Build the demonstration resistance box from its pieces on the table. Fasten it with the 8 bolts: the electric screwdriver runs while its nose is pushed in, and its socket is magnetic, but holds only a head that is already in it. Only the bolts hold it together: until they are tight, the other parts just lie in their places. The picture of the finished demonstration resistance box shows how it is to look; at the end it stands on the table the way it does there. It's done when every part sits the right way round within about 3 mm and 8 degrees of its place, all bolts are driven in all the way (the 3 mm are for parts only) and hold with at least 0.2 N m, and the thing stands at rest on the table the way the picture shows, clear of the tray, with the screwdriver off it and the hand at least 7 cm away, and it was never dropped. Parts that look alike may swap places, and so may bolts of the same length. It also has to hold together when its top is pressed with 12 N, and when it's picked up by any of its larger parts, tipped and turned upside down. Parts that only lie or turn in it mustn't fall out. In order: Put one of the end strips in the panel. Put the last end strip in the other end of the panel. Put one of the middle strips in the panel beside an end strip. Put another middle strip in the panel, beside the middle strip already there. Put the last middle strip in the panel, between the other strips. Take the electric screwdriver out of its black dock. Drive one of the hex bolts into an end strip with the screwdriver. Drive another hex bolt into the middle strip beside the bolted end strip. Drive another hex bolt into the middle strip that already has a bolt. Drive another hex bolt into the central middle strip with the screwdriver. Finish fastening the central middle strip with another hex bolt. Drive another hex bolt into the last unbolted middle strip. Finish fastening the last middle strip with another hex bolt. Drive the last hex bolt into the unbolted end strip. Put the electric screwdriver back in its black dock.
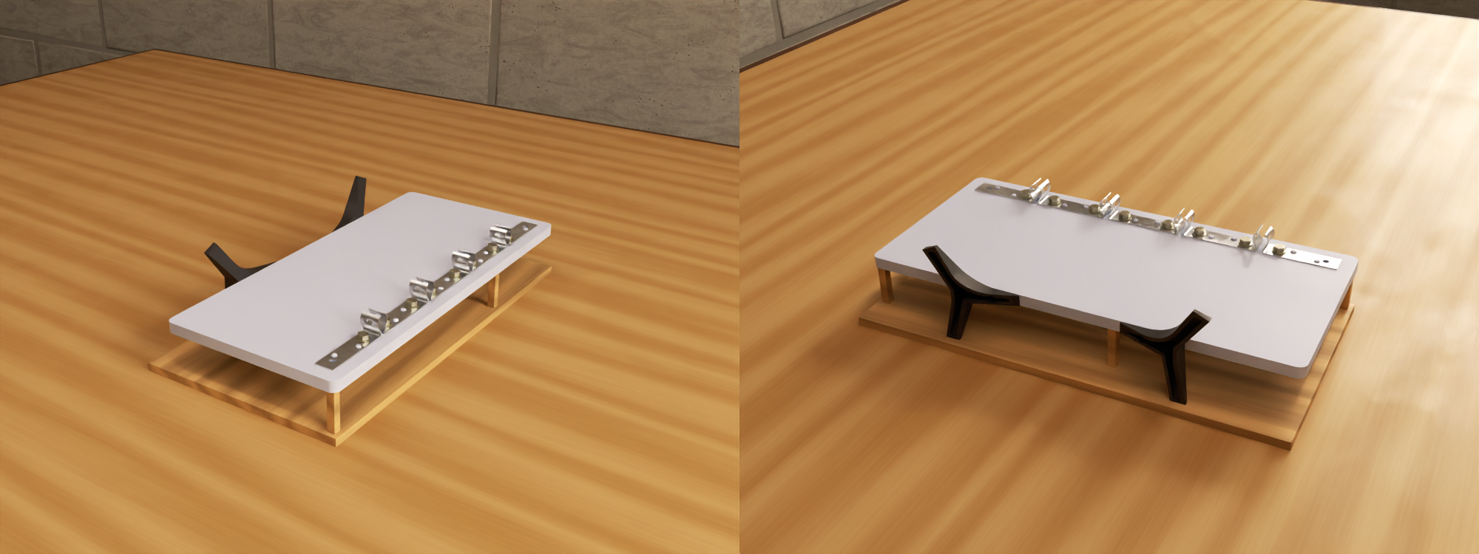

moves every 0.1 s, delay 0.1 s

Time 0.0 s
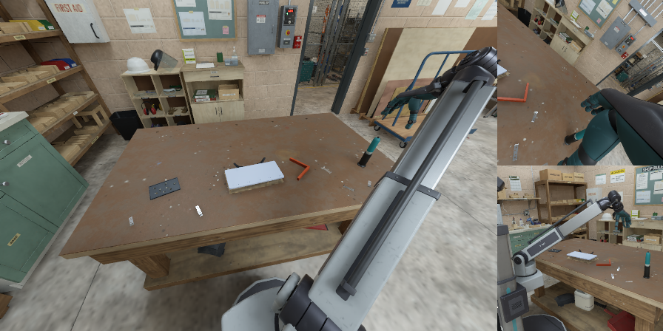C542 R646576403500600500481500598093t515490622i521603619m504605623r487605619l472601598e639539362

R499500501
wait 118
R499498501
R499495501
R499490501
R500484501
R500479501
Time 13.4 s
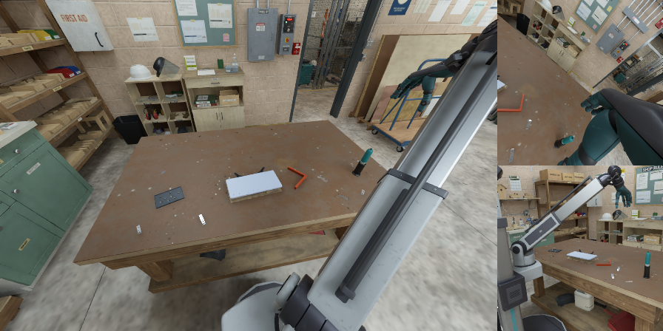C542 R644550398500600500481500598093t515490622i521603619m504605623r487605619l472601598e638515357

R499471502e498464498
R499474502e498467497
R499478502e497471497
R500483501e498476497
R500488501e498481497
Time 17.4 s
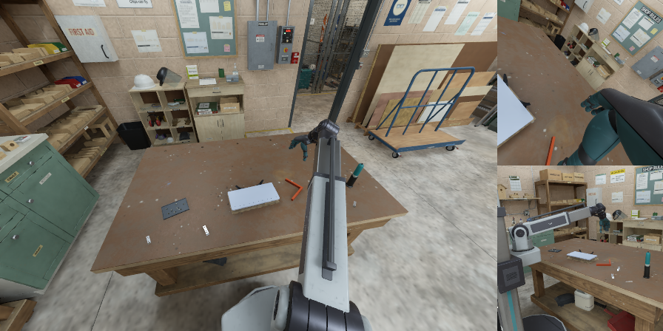C542 R562645433498600501450498587093t515490622i521603619m504605623r487605619l472601598e573600387

R461533493500496500500
R462533491500496500500
R462533490500496500500
R462534488500496500500
R463534487500495500500
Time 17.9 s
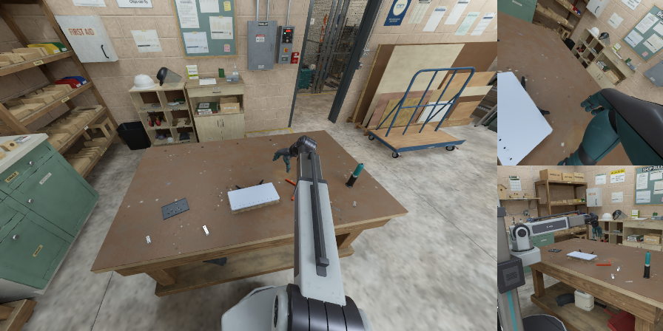C542 R539665427498600500443499582093t515490622i521603619m504605623r487605619l472601598e557615383

R464534485500495500500
R465534484499496500500
R466533483499496499500
R469530483500496499500
R474525485500496500500
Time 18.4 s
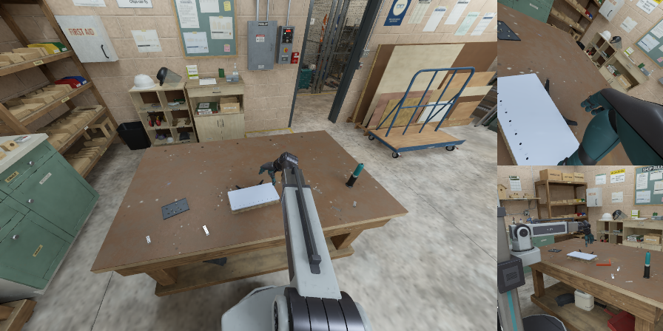C542 R521679416500600500436500577093t515490622i521603619m504605623r487605619l472601598e541627373

R482518489
R490511494500499500500
R496505497500499500500
hold
hold
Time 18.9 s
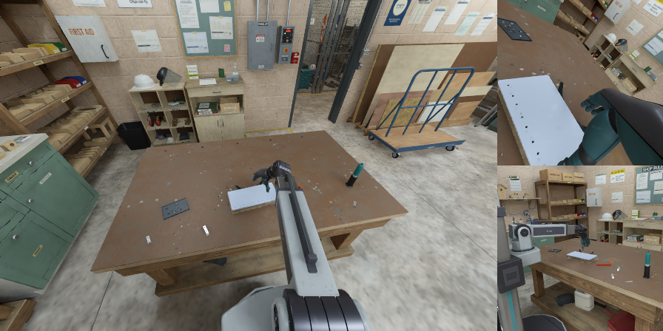C542 R517683413500600500435500576093t515490622i521603619m504605623r487605619l472601598e538631370

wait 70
Ri499500500m500493501r500498501
Ri497500500m500469498r500479503l500492504
Ri495500500m501450485r500454495l502470507
Rm502446472r503436471l507443493
Ri497500500m502464472r504451461l510443472
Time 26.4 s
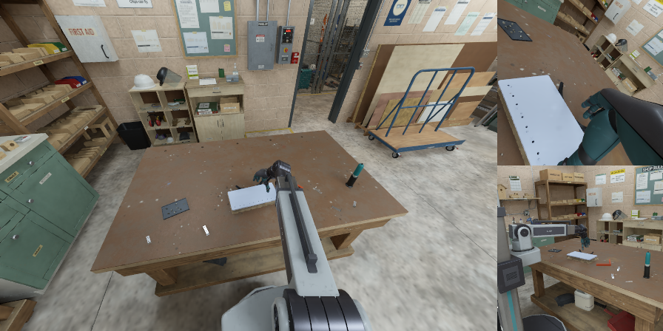C542 R517683413500600500435500576075t515490622i517603619m505556611r488559615l473570605e538631370

Rm501483481
Rm501494492r501492485l505486477
Rm500496493r500498497
Rm500497494r500499497l501499496
Rr500498494l500500498
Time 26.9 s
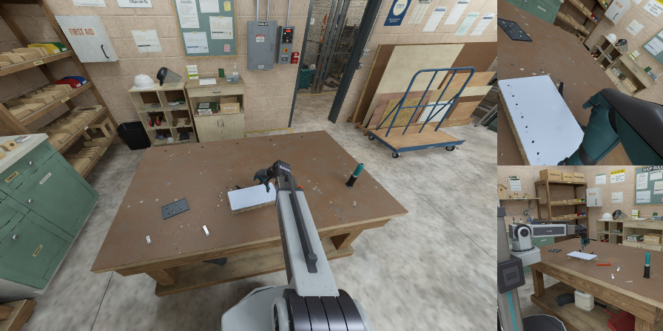C542 R517683413500600500435500576065t515490622i515603619m506537588r491533583l482533572e538631370

hold
Rr500499497l500500499
Rr500500498
hold
R500498501
R500497501
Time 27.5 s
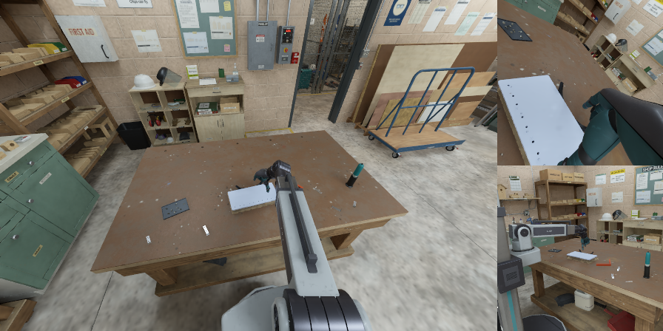C542 R517683414500600500435500576065t515490622i515603619m506536587r491532579l482532570e538631370

R500496501
R500496500
R500496500
R501497500
R501498501
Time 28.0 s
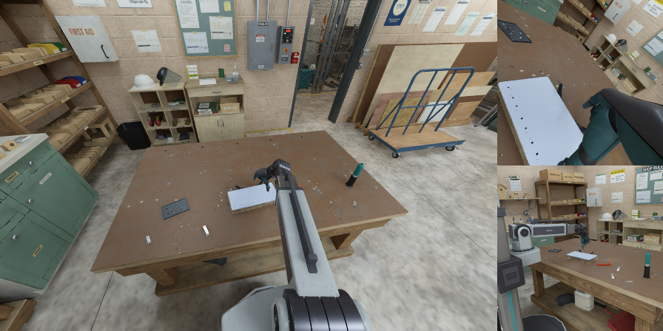C542 R517681413500600500435500576065t515490622i515603619m506536587r491532579l482532570e538629370

hold
R500500501
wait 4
B500498500
B501490500
B501476500
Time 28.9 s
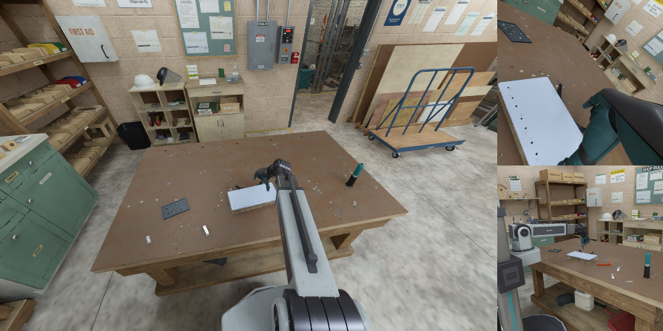C542 R517681414500600500435500576065t515490622i515603619m506536587r491532579l482532570e539629371

B502462500
B503451500
B504444500
B504442501
B503444501
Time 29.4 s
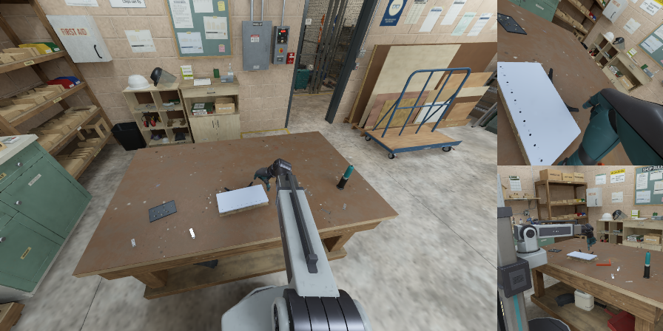C543 R524684414500600500435500576065t515490622i515603619m506536587r491532579l482532570e547632371

B503450500
B502460500
B501473500
B501488500
hold
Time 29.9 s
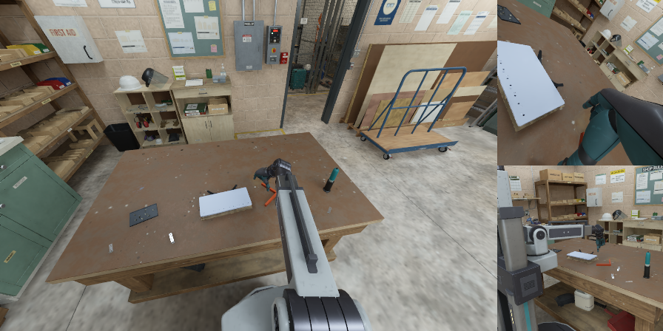C542 R519683413500600500435500576065t515490622i515603619m506536587r491532579l482532570e540631370

hold
hold
hold
hold
hold
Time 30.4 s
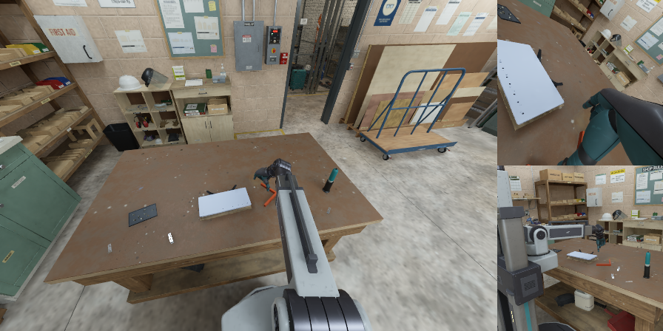C542 R518683413500600500435500576065t515490622i515603619m506536587r491532579l482532570e539631370

hold
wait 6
Rt500501500i500499500
R505501501500501500500t500505500i500496501
R511502502500502500500t500508500i500493502
R521503504500504500500t500510500i500491503
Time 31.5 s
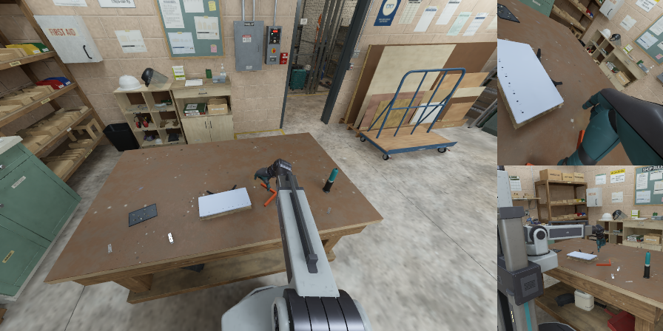C542 R522684414500600500436500577056t515496622i516598620m506536587r491532579l482532570e541632370

R531504505500506500500t500510499i500491502
R541506506500508500500t500510494i500490495
R547507506500509500500t500511488i500489489
R550508504500510500500t500509487i500489484
R550508502500510499500t501510490i501490488
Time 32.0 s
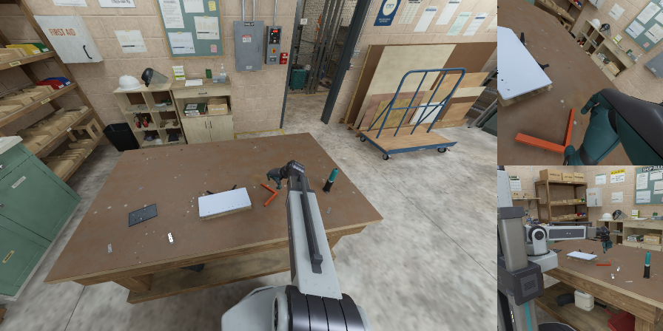C542 R545687416499600500449499586031t515513610i515580609m506536587r491532579l482532570e556634370

R550508500500510499500t501510493i501490494
R550507498500509499500t502510495i502490498
R549507496500509499500t501510497i501490499
R549508495499510499500t501510499i501490499
R549508493499510500500t500510500i500495500
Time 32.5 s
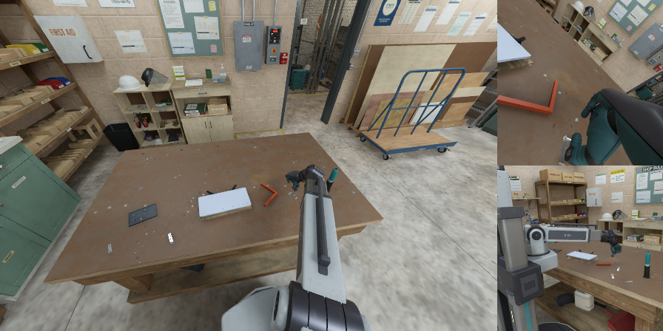C542 R572691414499600500465500594008t517528604i518566605m506536586r491532579l482532570e575638367

R549508492500510499500i500495500
R548507490500510499500t500498499i500498499
R547507489500509499500t501500498i502492496m500499498r500499497l501499498
R547508487500509499500t501508495i503485492m501498496r501499496l501499496
R547508485500510499500t502515493i504483490m501498496r501499496l502499496
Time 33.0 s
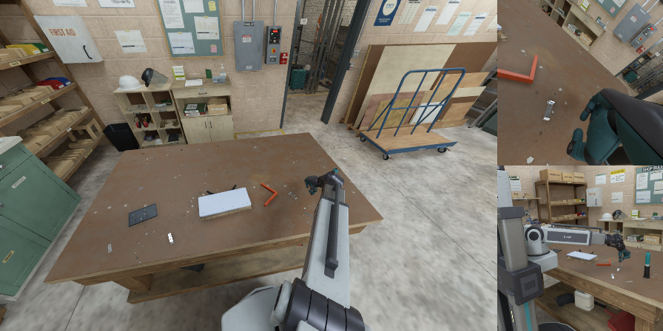C542 R595695409499600500481499598000t518533602i520557601m506535584r491531577l482532568e592641360

R546508483499510500500t500499502i499505503m500501502r500500501l500501502
R545508482499509500500t499496503l500501502
R545507480500509499500
R544507479500510499500t499498502l500500502
R539507480499509499500t500499501l500500502
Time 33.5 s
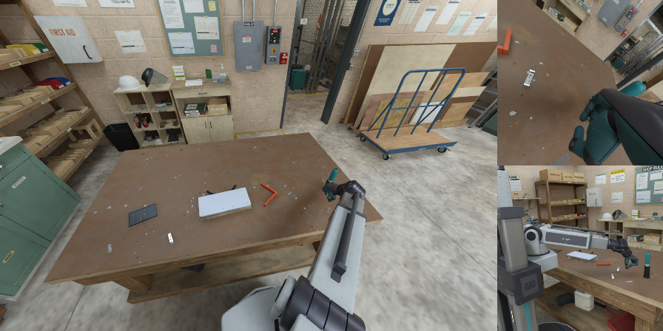C542 R622699397499600500500500600000t517534604i519561604m506536586r491531578l482532569e609644351

R533506483499507499500
R524504487500505499500
R514502492500504499500
R506501497
R502501499
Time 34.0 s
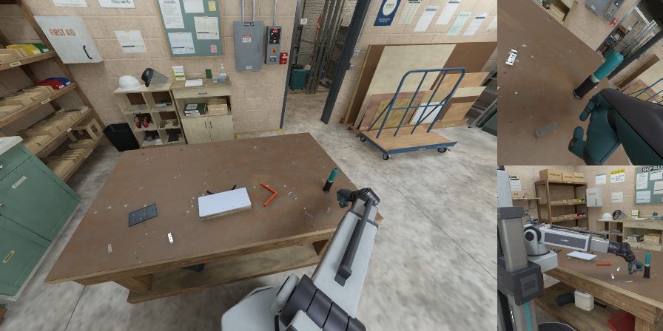C542 R631701392500600500508500600000t518534604i519561604m506536586r491531578l482532570e616646346

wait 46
R499500501
hold
R498500501 B500499500
R497500502 B499498500
R497500502 B499497500
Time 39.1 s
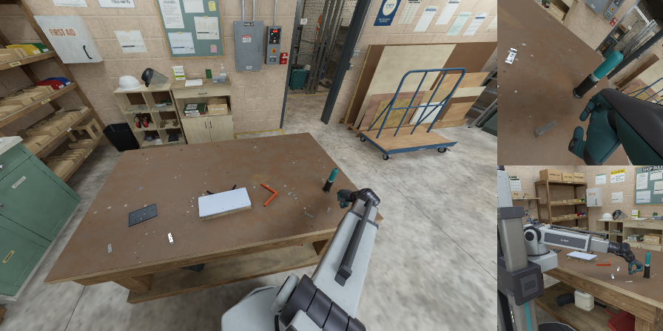C542 R631701392500600500507500600000t518534604i519561604m506536586r491531578l482532570e616646346

R497500501 B498497500
R496500502 B498496500
R495500502 B498495500
R494500502 B498495500
R493500502 B498495500
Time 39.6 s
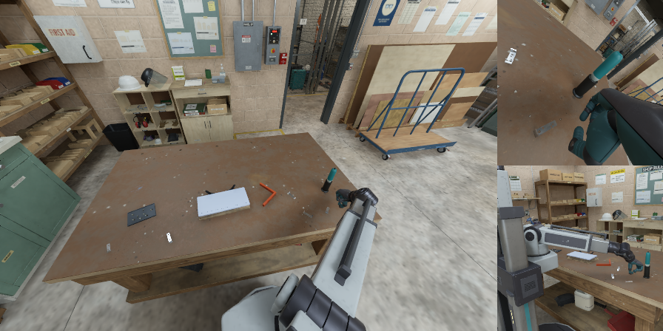C542 R630701393500600500507500600000t518534604i519561604m506536586r491531578l482532570e615646346

R493500503 B497494500
R493500503 B497493500
R492500502 B497492500
R491500503 B497492500
R490500503 B496491500
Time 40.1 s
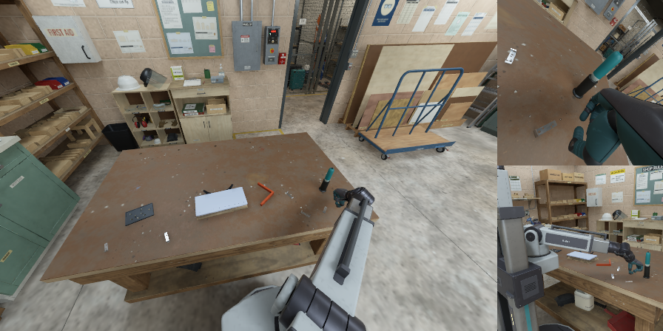C541 R628698395500600500507500600000t518534604i519561604m506536586r491531578l482532570e614643348

R489500503 B496491500
R490501503 B496490500
R489500504 B495490500
R489500504 B495489500
R488500503 B495489500
